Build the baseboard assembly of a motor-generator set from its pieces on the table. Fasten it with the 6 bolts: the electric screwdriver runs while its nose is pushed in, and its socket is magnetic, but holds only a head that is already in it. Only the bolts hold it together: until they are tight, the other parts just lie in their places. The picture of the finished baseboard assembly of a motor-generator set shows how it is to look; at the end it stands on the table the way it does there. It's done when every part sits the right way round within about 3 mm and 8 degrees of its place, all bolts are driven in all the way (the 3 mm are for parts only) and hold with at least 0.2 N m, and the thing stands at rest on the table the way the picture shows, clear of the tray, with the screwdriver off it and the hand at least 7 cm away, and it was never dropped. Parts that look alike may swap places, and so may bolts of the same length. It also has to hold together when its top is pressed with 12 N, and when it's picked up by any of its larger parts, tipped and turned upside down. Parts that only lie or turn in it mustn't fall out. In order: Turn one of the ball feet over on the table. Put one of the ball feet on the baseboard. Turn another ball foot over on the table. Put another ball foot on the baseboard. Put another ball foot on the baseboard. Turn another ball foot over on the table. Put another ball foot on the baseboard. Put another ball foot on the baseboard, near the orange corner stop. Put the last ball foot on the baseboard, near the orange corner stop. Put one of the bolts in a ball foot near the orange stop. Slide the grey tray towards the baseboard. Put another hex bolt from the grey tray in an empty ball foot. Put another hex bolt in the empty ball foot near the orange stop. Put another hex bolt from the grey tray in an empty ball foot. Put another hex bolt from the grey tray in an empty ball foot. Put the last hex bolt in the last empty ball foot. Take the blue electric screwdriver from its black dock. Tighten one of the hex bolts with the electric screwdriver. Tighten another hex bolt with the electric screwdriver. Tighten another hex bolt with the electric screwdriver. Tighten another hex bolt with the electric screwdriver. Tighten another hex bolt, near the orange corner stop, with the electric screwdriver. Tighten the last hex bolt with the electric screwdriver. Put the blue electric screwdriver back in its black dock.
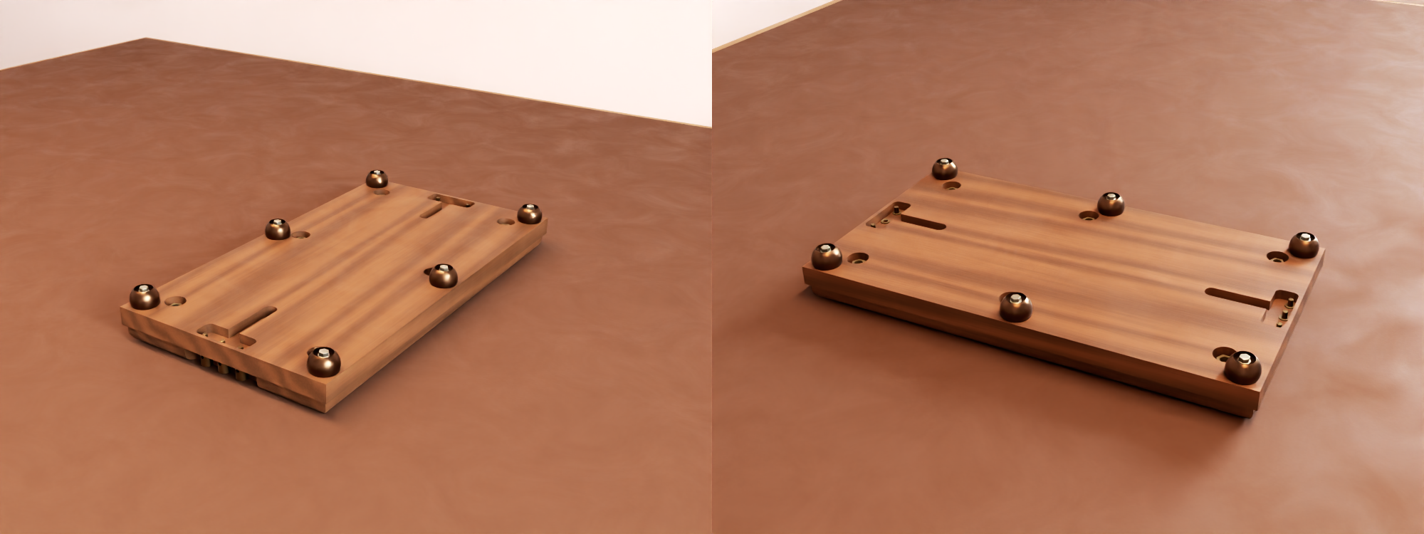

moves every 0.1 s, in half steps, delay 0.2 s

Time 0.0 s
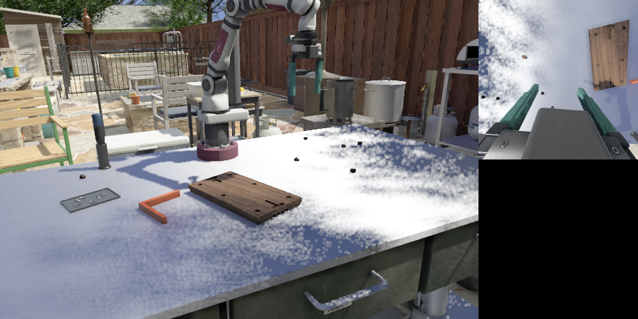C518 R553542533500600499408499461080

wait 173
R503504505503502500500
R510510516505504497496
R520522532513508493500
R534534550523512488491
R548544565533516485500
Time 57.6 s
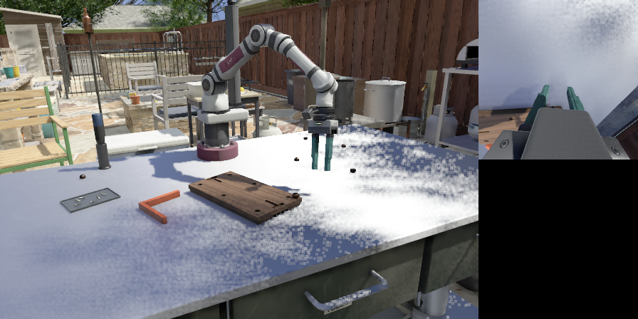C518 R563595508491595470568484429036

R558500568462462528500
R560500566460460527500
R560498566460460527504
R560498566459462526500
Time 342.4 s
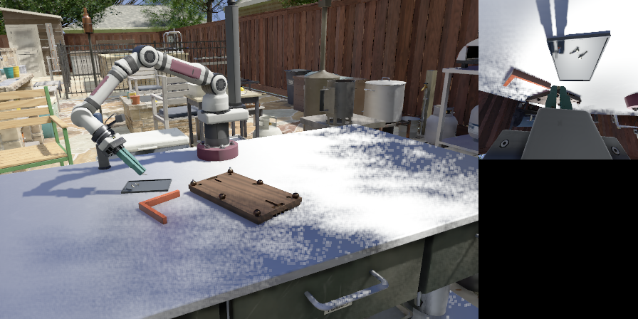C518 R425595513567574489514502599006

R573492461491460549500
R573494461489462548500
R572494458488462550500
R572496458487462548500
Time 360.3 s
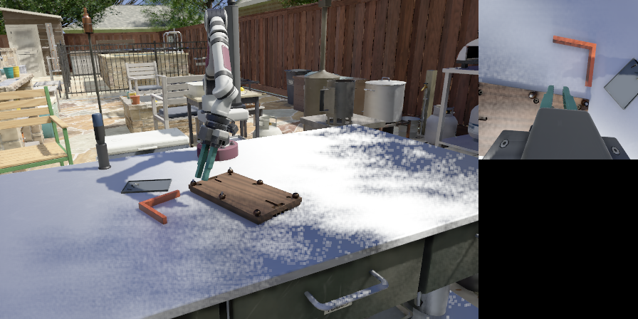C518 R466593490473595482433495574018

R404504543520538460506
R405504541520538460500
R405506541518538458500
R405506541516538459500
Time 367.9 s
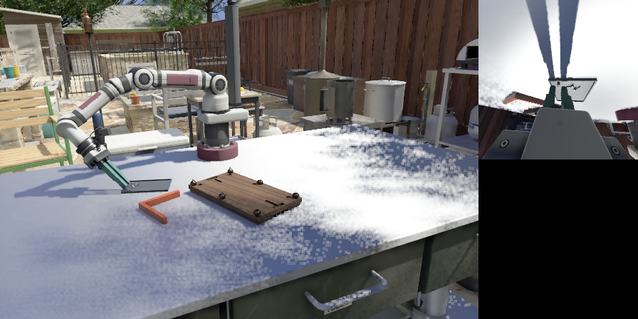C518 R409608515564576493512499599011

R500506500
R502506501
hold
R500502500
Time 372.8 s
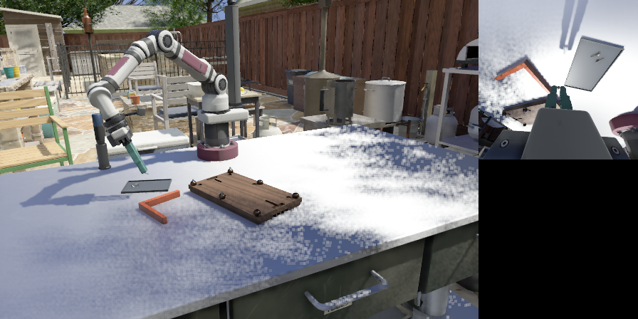C518 R432593502532595501477507597006

R586496441481464536500
R586496441478464534500
R587496440478464531500
R589498441476466530500
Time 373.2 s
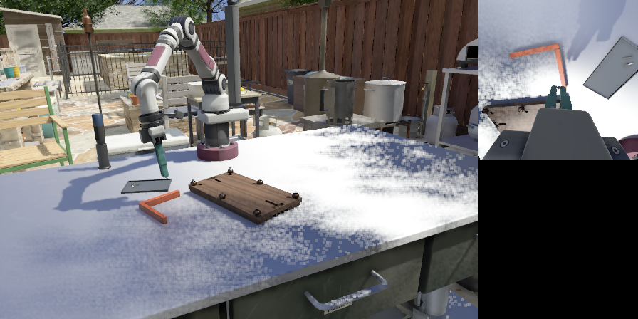C518 R447592492509599496453508588006

R590498439475466528500
R590500439476468527500
R590500439477468525500
R592500441476468524500
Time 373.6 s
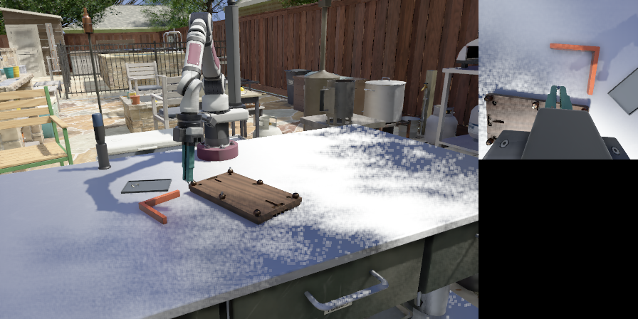C518 R468592478488597477429508570006

R594500445474470523500
R592500446474472520500
R594500447474472520500
R594500447475472518500
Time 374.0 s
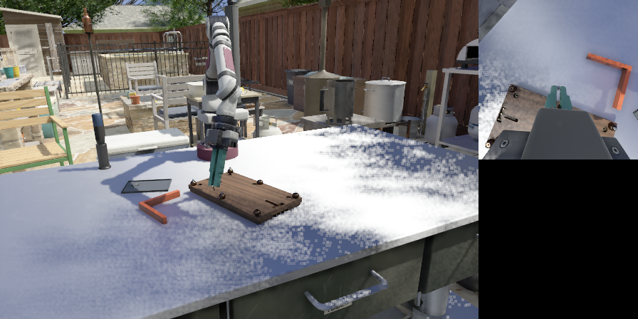C518 R487591467479588458414504552006

R589508454476474517500
R573518461480480512500
R543526476487488507500
R517526488
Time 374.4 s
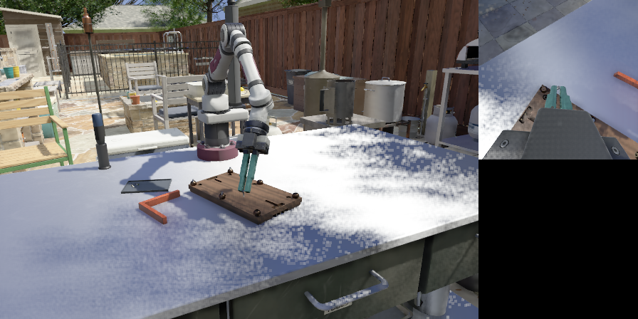C518 R504592458478579442407500536006

R501518496
hold
hold
hold
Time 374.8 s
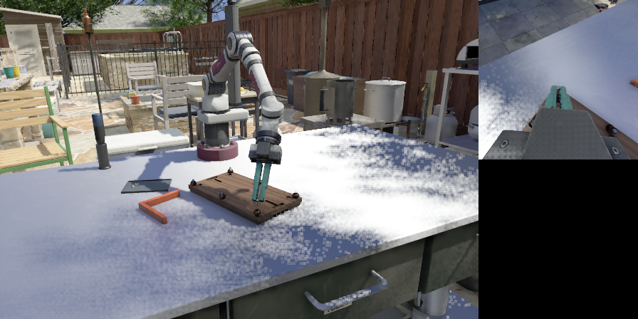C518 R510597455479574437405499531006

R500500500
hold
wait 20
R500502500500500503500
R500504500
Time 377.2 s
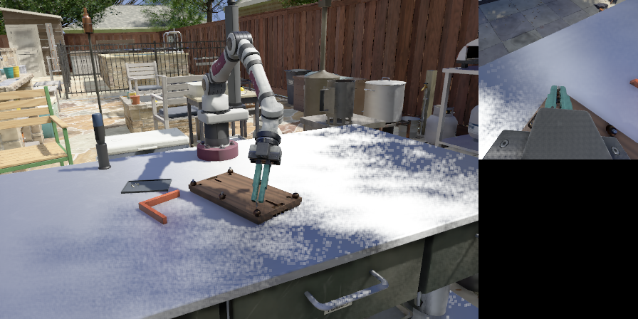C518 R510597455478574437405499531006

R501508498502500504500
R500510497
R500510500
R500506500
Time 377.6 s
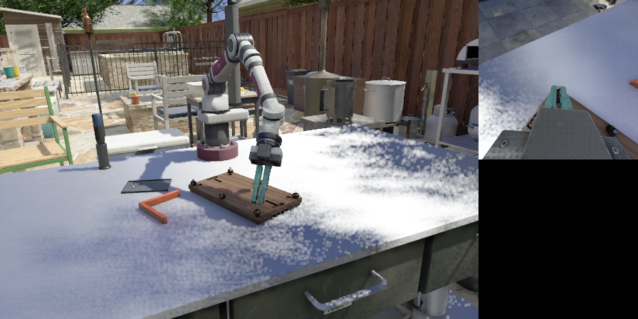C518 R510598454477574438405496531006

R500504500
R500504500
R500504500
hold
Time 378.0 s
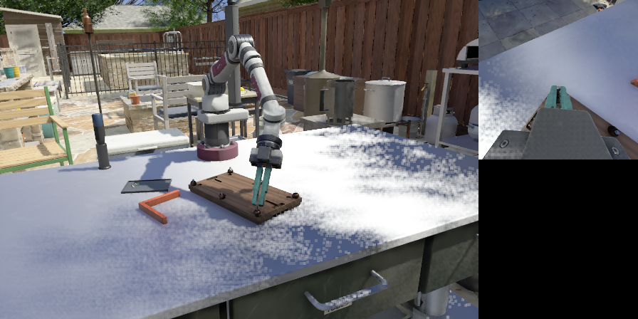C518 R510599454477574437405496531006

R500502500
R500502500
R500502500
R500502500
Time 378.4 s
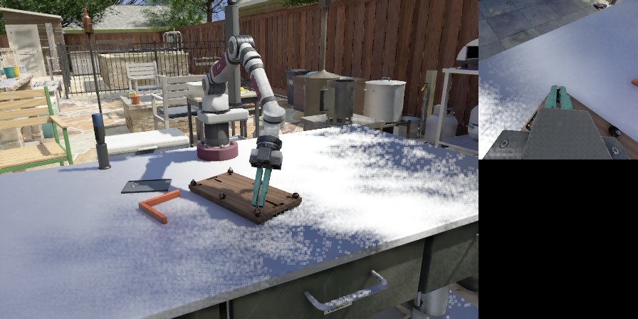C518 R510600454477574437405496531006

R500504500
R500504500
hold
R500502500
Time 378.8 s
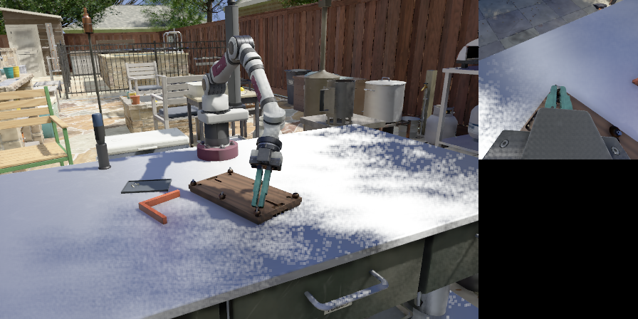C518 R510601454477574437405496531006

hold
hold
hold
hold
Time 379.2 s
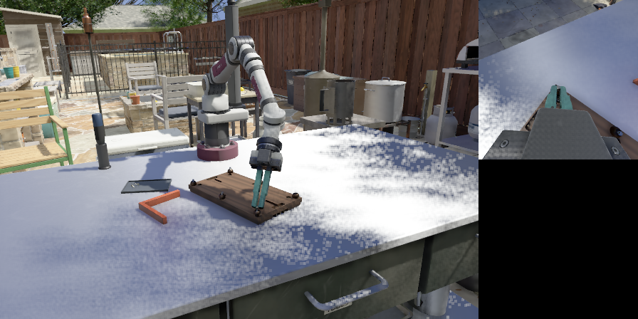C518 R510601454477574437405496531006

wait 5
R500502500
hold
hold
R500500500500500500514
R500500500499500502509
hold
hold
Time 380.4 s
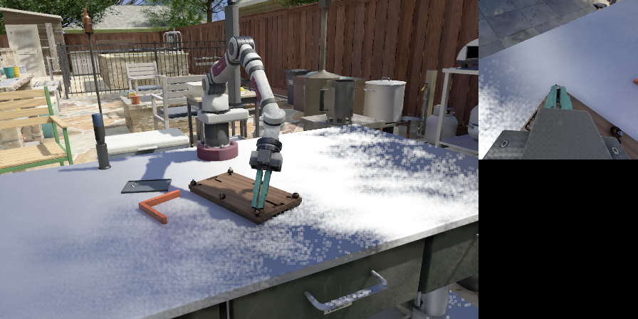C518 R510601454477574437405496531006

hold
hold
hold
hold
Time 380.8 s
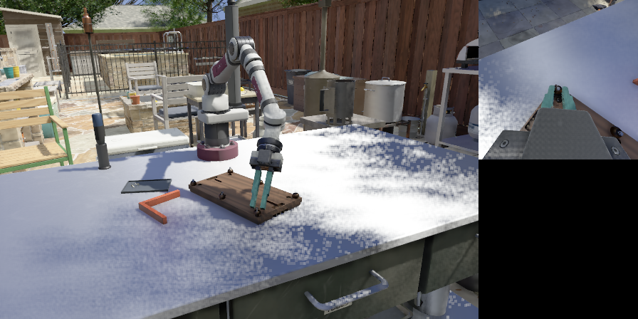C518 R510601454476574437405496531015

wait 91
R500498500
R499488502
R495474503503498500500
R475460515509496505500
R449458531517494511505
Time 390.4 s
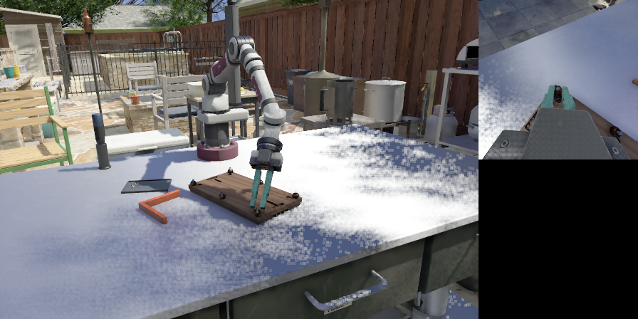C518 R510599455476574437405496531015

R425472545525492517500
R409490555531490522503
R402500564537488525500
R402504570540486524500
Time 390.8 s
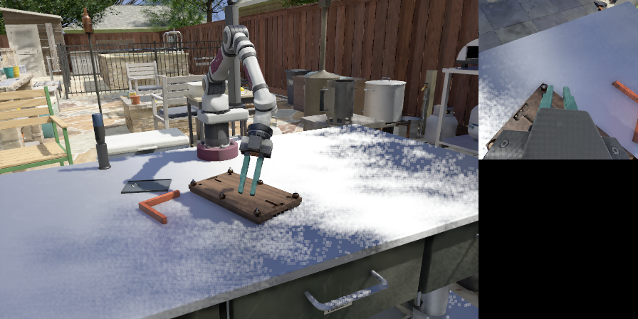C518 R499593461473579445404485525020

R404506571542486524500
R404506571545486524503
R405504573549486522500
R408502575552486522505
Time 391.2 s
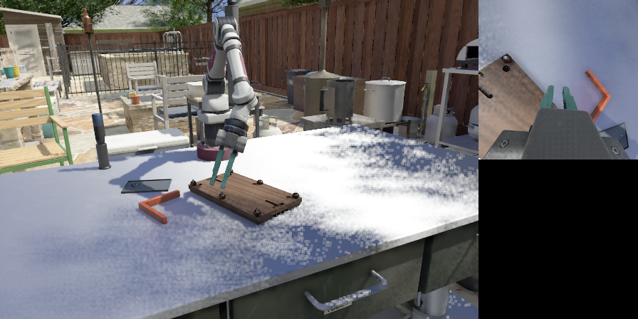C518 R479594475464586465407465508018

R407502577555484521500
R410502576556484520500
R412500573557484518500
R418500570557484515503
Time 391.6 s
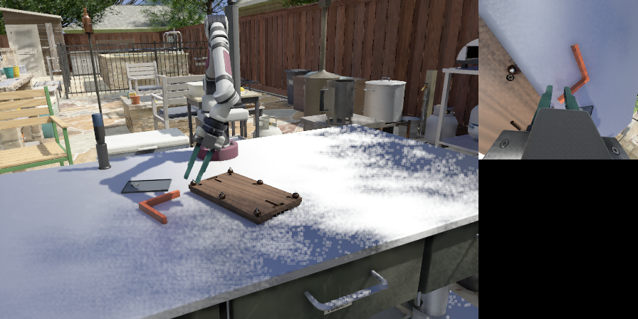C518 R460594491455589491413454482023

R420504567560482512500
R423504564561482511500
R425502558561482508500
R426502553560482505503
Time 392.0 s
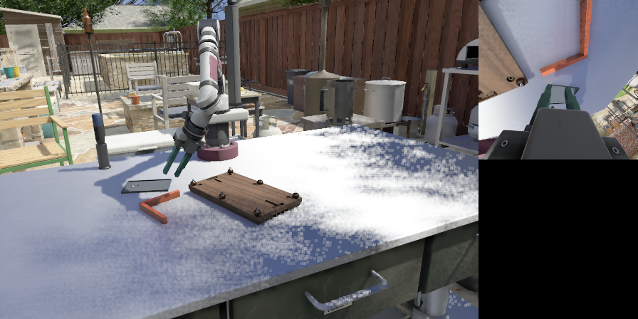C518 R443595505447582520421460454026

R426502551560482502500
R428506547557482500500
R439522538547484499500
R453538526537488499500
